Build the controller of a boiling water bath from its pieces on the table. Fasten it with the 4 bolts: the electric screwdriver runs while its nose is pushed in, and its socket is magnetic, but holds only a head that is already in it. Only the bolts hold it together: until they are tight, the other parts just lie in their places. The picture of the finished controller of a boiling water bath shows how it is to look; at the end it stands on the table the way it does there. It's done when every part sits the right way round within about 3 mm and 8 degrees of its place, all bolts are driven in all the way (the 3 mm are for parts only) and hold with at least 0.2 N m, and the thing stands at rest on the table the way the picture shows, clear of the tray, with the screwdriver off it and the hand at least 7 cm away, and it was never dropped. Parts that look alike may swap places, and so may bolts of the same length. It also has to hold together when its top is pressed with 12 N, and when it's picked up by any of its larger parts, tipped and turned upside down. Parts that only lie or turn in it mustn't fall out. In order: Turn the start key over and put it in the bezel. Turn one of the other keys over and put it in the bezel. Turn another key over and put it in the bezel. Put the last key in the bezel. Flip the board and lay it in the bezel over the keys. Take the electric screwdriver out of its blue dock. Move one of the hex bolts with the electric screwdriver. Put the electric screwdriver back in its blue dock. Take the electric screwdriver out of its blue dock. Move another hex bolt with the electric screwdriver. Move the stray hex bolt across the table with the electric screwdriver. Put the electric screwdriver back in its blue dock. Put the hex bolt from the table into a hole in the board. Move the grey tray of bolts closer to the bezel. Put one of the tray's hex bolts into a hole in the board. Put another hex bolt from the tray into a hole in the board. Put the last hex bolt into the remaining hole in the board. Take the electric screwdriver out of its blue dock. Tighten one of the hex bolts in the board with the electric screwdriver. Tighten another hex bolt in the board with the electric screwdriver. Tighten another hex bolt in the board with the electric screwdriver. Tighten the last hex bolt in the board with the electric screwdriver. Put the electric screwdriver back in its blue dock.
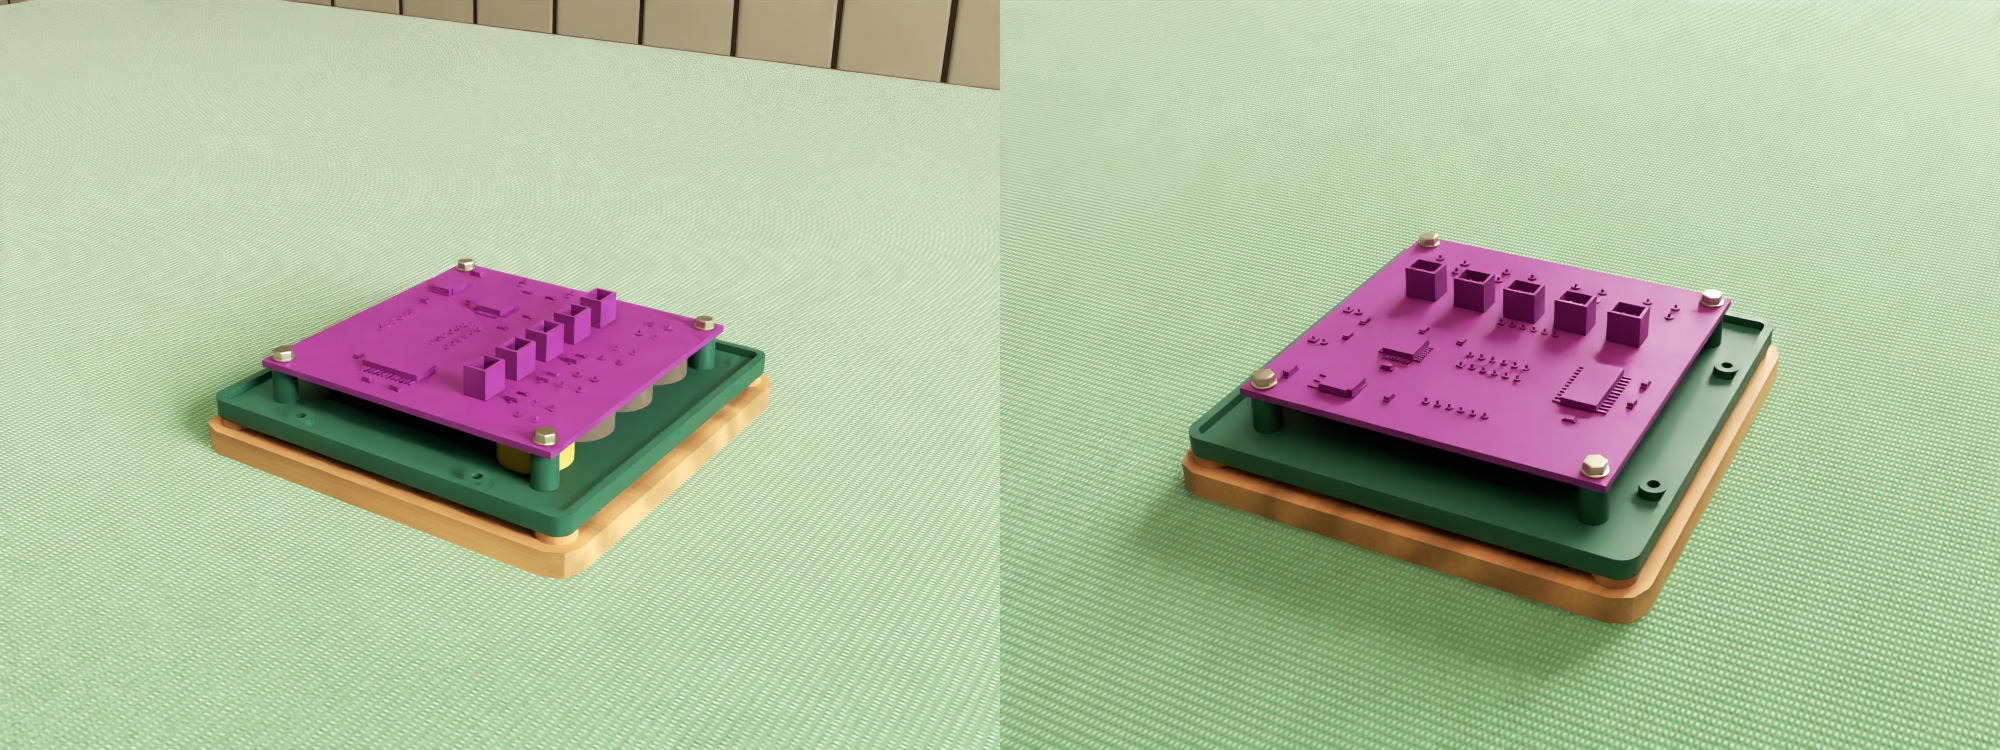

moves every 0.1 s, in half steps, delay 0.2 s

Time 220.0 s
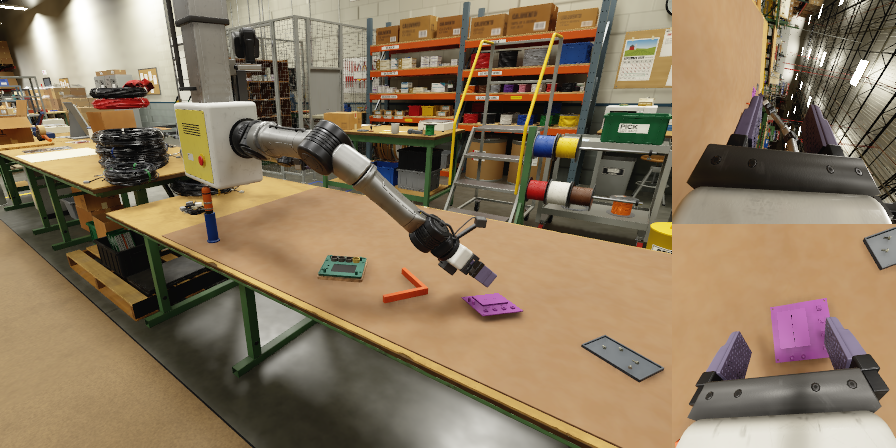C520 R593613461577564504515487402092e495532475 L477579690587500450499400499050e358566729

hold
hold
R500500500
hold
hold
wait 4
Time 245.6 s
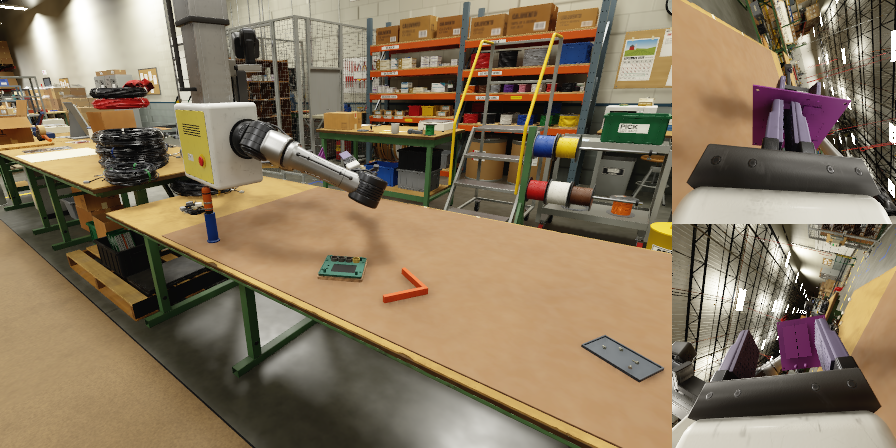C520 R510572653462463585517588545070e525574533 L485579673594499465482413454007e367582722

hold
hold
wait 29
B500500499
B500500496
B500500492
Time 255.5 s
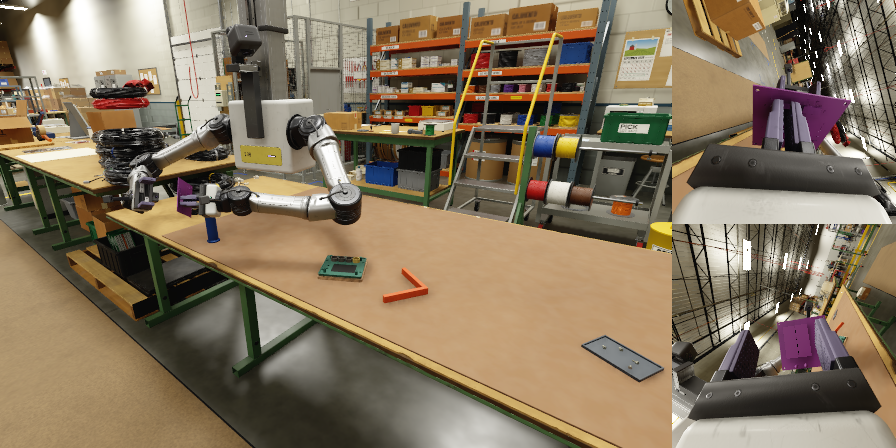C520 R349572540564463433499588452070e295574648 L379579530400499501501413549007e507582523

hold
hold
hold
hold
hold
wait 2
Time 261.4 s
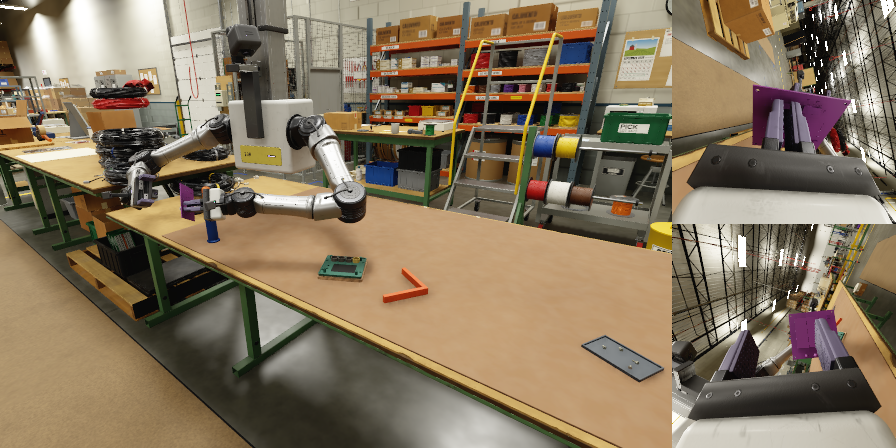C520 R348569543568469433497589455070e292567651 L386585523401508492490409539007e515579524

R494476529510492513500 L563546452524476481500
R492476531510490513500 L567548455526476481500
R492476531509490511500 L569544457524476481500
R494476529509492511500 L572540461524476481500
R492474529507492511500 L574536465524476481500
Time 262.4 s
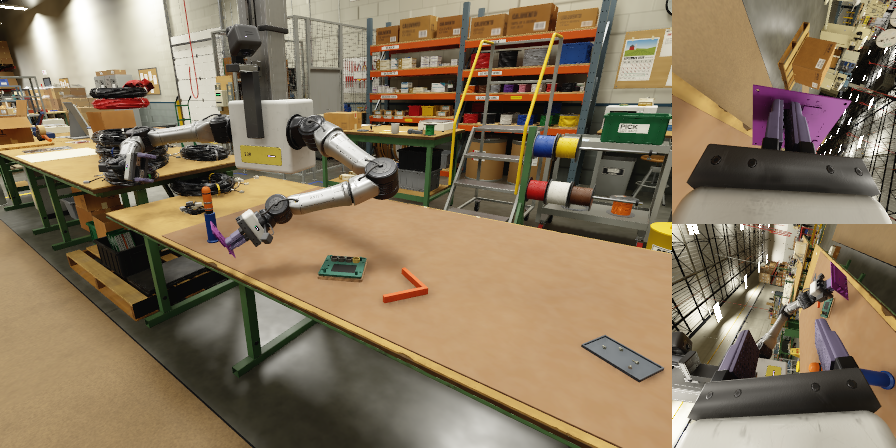C520 R343556560582497442482593469070e287543666 L424607501422552464451415483007e539561531

R492476529510490513500 L585512489524476481500
R492476529508492513500 L586508491522476481500
R492476529506492513500 L588508497522476481500
R492476531506490513500 L591506503524474481500
R492476531506490513500 L591506505524474481500
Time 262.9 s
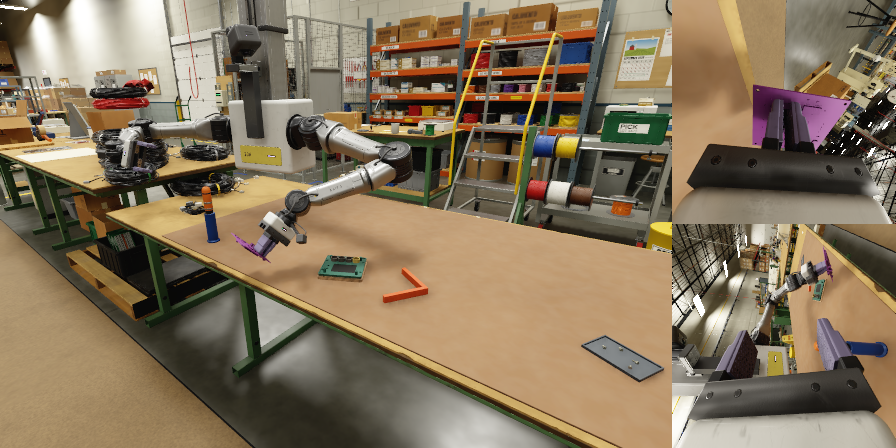C520 R341550568586511449474593475075e287536672 L447610497442572462445431453007e550550538

R492476529506492513505 L590506507524476481500
R490474530506492513500 L590508511524476481500
R490474530506492513503 L589510515524476481500
R490476530506492513500 L589512519524474481500
R490476531508490513503 L587512521522474481500
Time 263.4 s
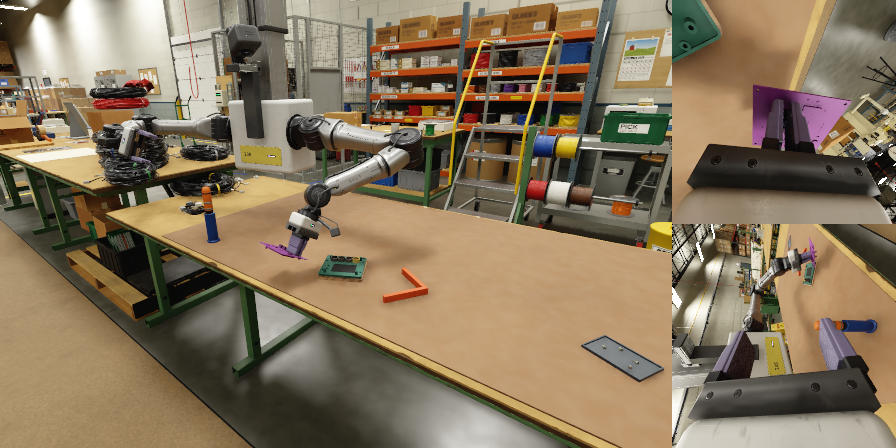C520 R338543576587524457464590478083e288532678 L472612500465588469449454427007e559542547

R490476531508490513500 L586510526522474483500
R492476529506492513503 L584508530524474483500
R492476529506492513500 L581506532524474483500
R490476531506490513503 L577506535524474483500
R490476531506490513500 L569508534522476483500
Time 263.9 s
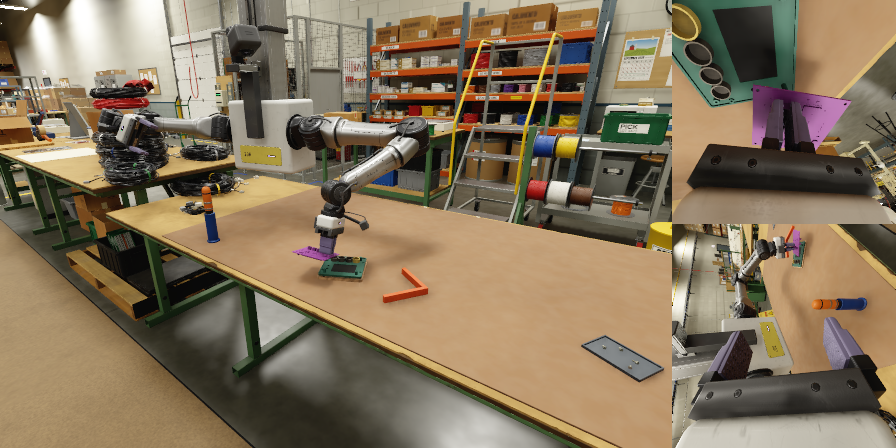C520 R336536585586538466454586480089e289530682 L496615507486598484464480409007e564534556

R490476530506492513500 L558512529520480485500
R493480523505492511500e503486506 L539520519513486490500
R494486517503494508500 L519528510
R497492508 L504522503
R499496504
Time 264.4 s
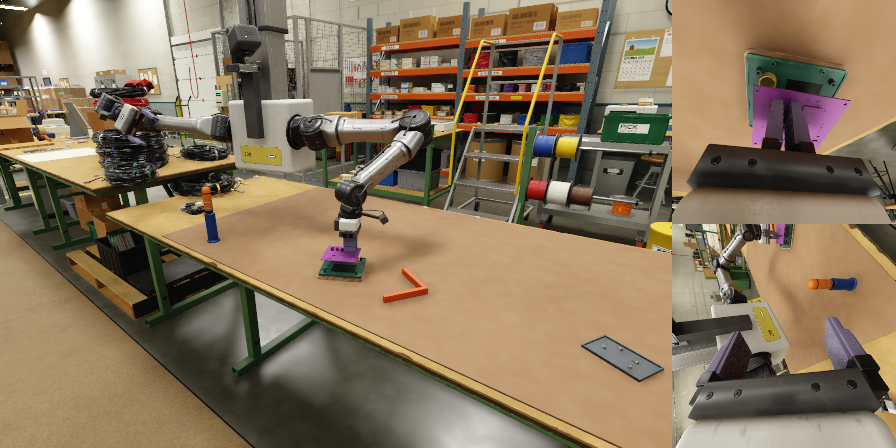C520 R333531593583549475446582480092e290527684 L511619514499600499480499402007e566532559

hold
hold
hold
L500500500
hold
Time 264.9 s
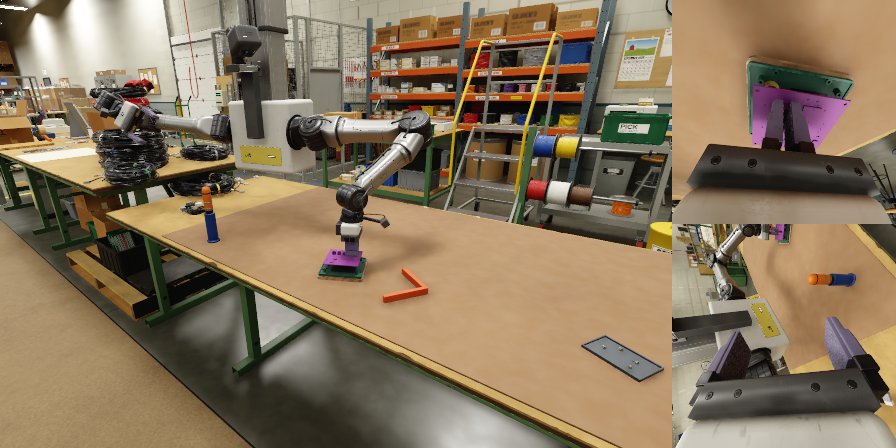C520 R333530593583550475445581480092e290527684 L511621515499600499480499402007e566532559

hold
hold
hold
R500500500500500502500
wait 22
L500508500
L500514498
L498516498
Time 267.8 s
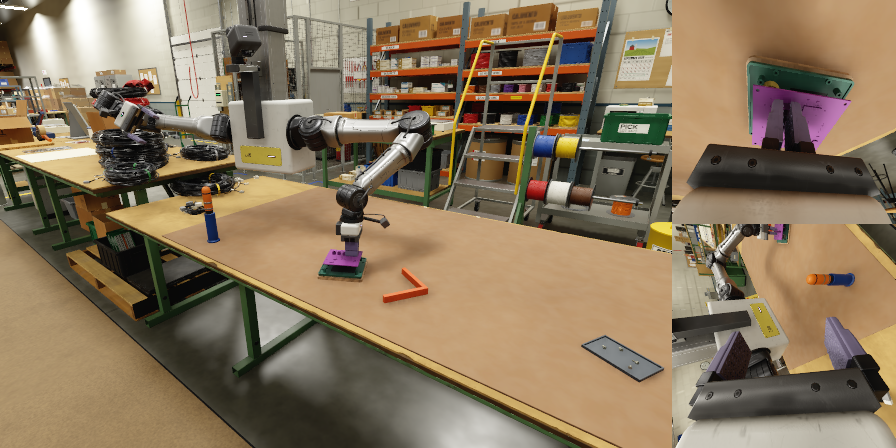C520 R333530593583551475445581480092e290527684 L511621515499600499480499402007e566533559

L498514500500498500500
L500508500
hold
hold
hold
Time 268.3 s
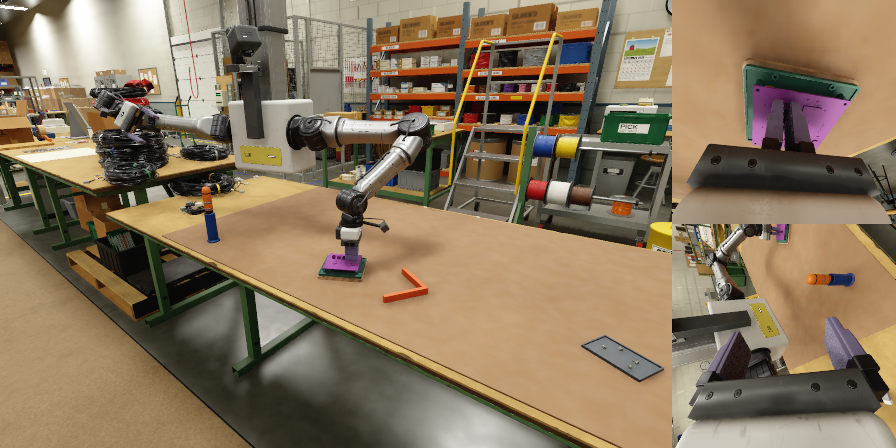C520 R333530593583551475445581480092e290527684 L511625514499600499481499402007e565534558

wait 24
L500504502498500498500
L500506502
L498504502
hold
hold
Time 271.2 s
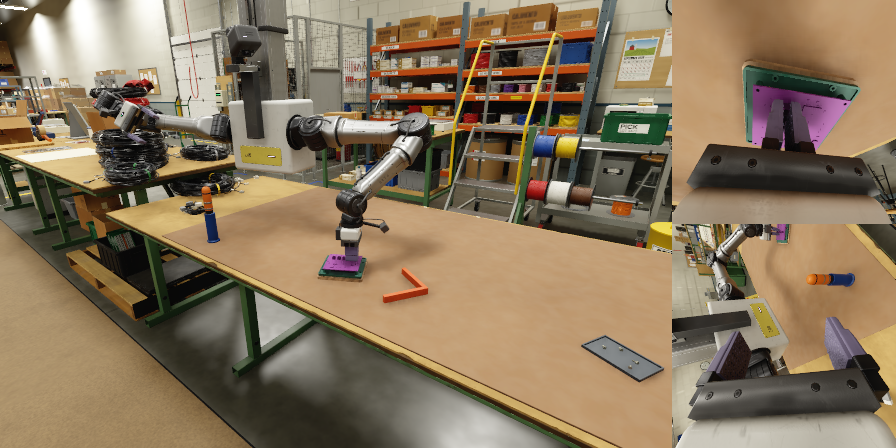C520 R333530593583551475445581480092e290527684 L511625515500600498481498402007e565534557

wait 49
L500502500500500498514
L500502500500500498510
hold
hold
hold
L500500500
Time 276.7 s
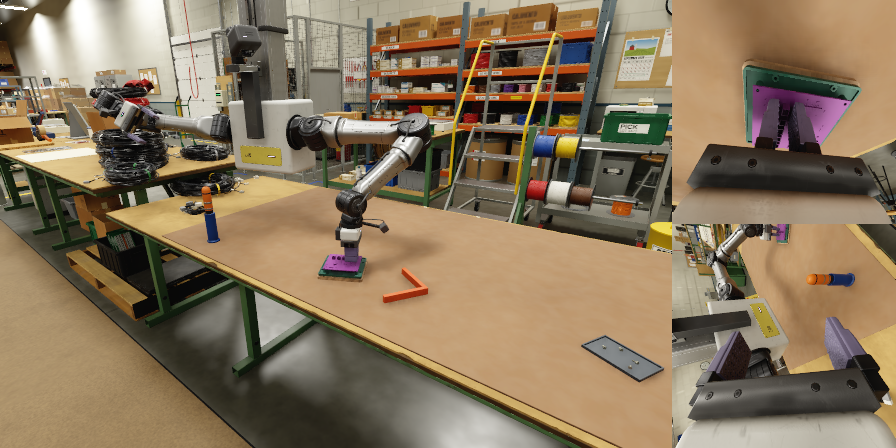C520 R333530593583551475445581480092e290527684 L511625515500600499481499402021e565534557

hold
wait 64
L500500500500500500497
hold
L500500500500500500497
L500500500498500500497
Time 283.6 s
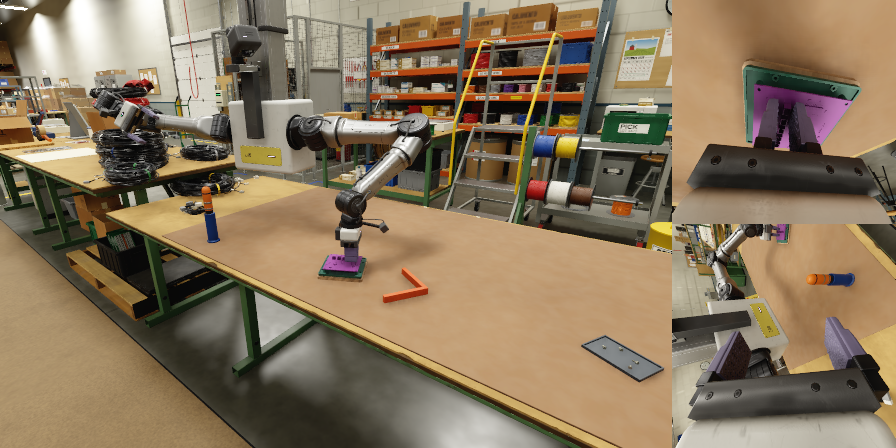C520 R333530593583551475445581480092e290527684 L511625515500600498481498402014e565534557

hold
hold
hold
L500500500502500500497
hold
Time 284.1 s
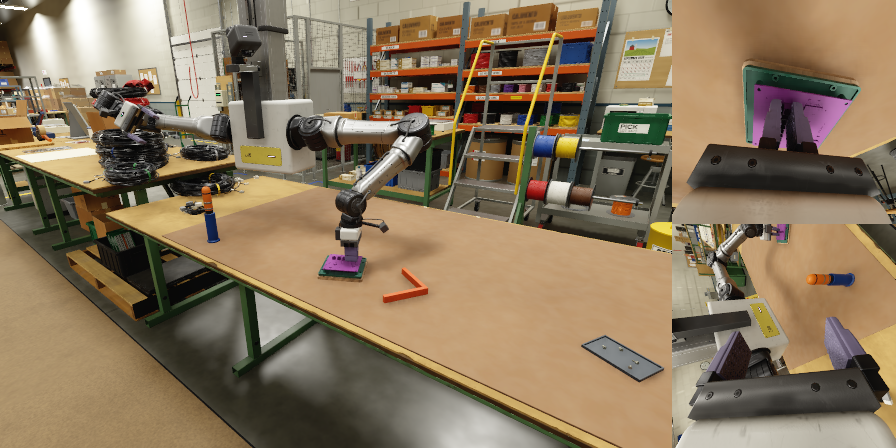C520 R333530593583551475445581480092e290527684 L511625515500600497481498402011e565534557

L500500500500500500497
hold
hold
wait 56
L500500500498502498500
hold
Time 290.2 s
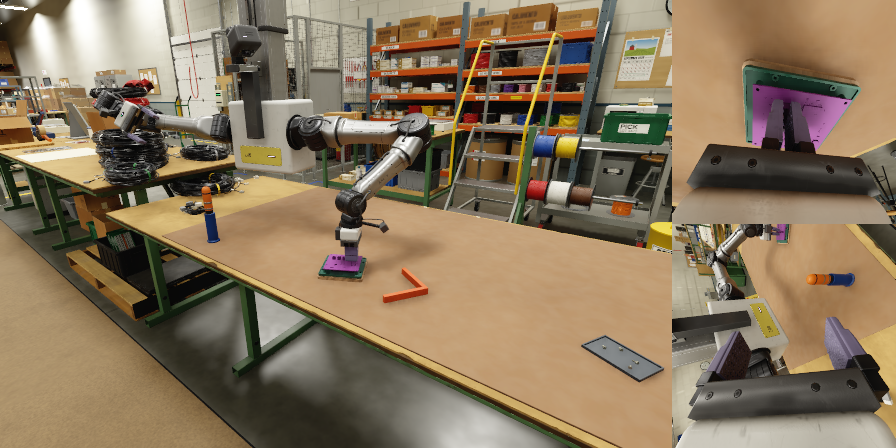C520 R333530593583551475445581480092e290527684 L511625515500600498481498402007e565534557

L500502500
hold
L500502500500500500500
hold
hold
hold
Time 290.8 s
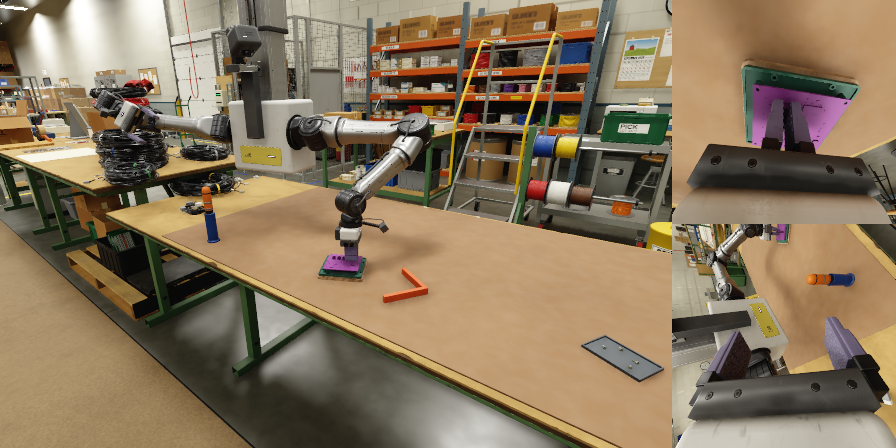C520 R333530593583551475445581480092e290527684 L511625515500600498480498402007e565534557

hold
hold
hold
hold
hold
hold
hold
hold
hold
hold
hold
hold
hold
hold
hold
hold
hold
hold
hold
hold
hold
hold
hold
hold
L500500502500500498500
hold
hold
L500502500
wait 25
L500502500498498498500
hold
hold
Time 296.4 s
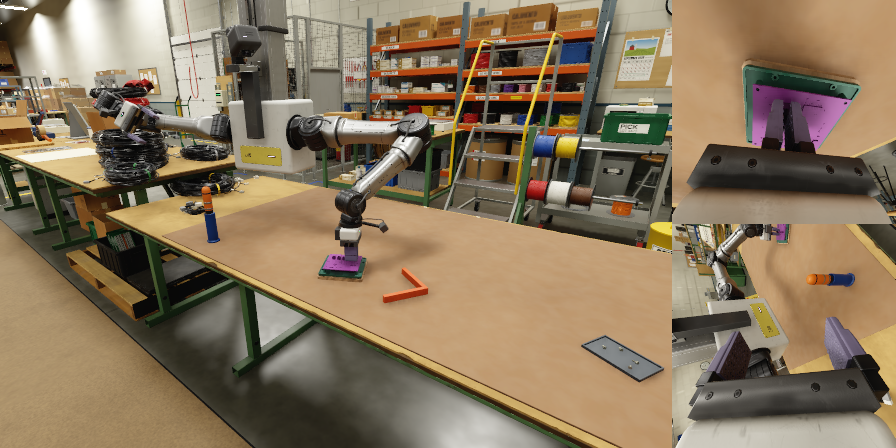C520 R333530593583551475445581480092e290527684 L511625515501600498480498402007e565534557

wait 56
L500502500500500498504
hold
hold
hold
hold
hold
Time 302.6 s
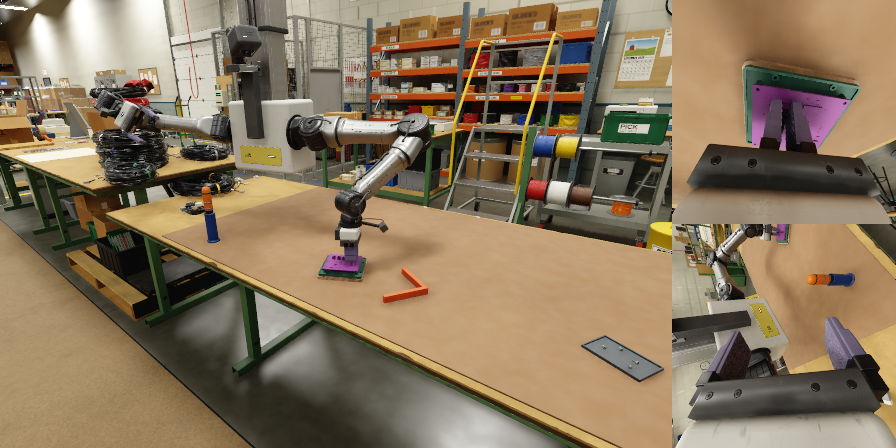C520 R333530593583551475445581480092e290527684 L511625515502600498480498402011e565534557

hold
hold
hold
hold
hold
hold
hold
L500500500
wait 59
L500498500
L500482500
L498462500500498500500
L484452498500494504500
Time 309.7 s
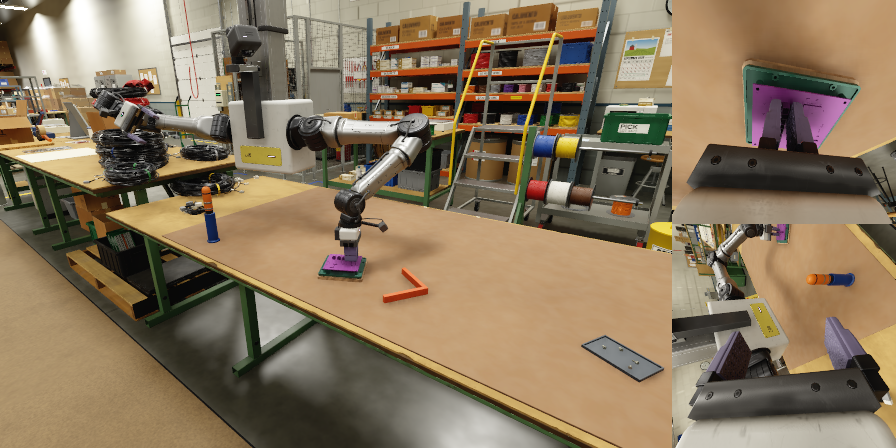C520 R333530593583551475445581480092e290527684 L511624515502600497480498402011e565534558

L465454496503490506500
L441474493505482509500
L416494492508474513500
L404502492510470513500
L398502493512468513500
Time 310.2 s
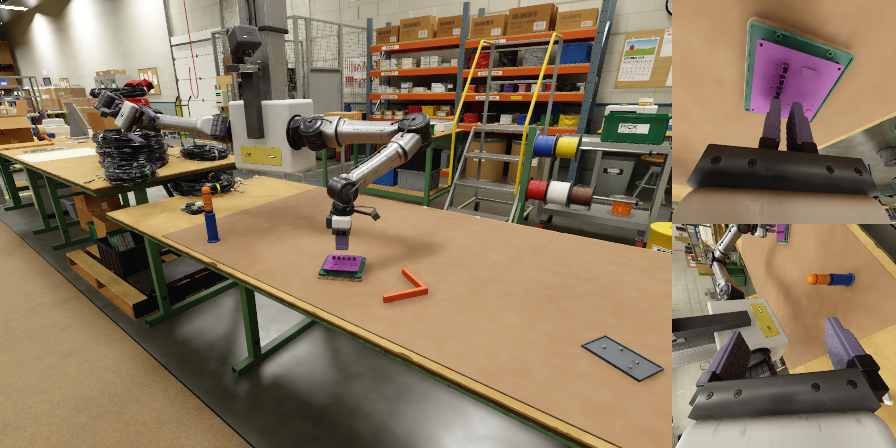C520 R333530593583551475445581480092e290527684 L499615514495600501494500400011e563536554

L397498495514468512500
L393492497513470510500e450538440
L392488503513470508500
L388484508515470506500
L391482514517470506500
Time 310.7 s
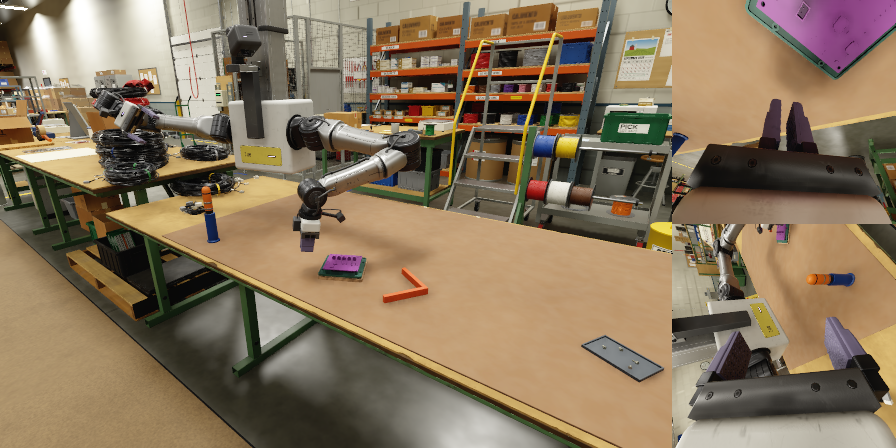C520 R333530593583551475445581480092e290527684 L467613513482598510526515405011e551547538

L393476515517470504500
L394470521518472502500
L393466527518472500500e419518450
L395464531516472498500
L400462537515474494500
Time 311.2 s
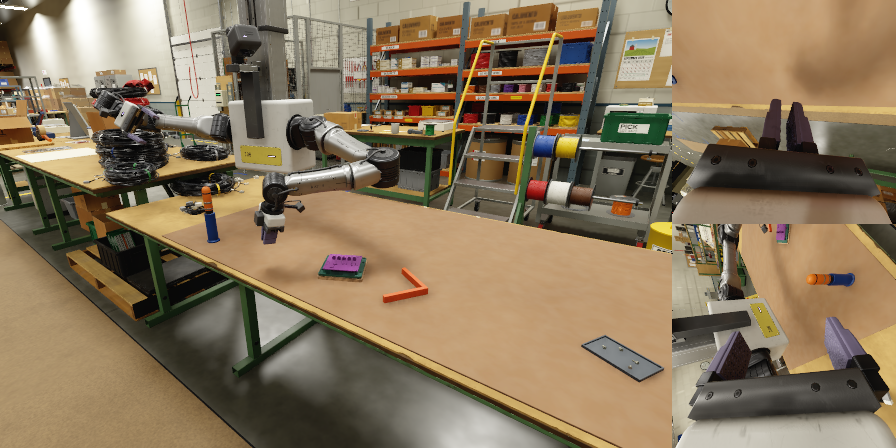C520 R333530593583551475445581480092e290527684 L440607518477595520548529417011e531556524

R500502500 L404458542517474492500
L409450544515476492500
L424436540513480490500
L438420536511482491500e426468473
L452408532507486493500
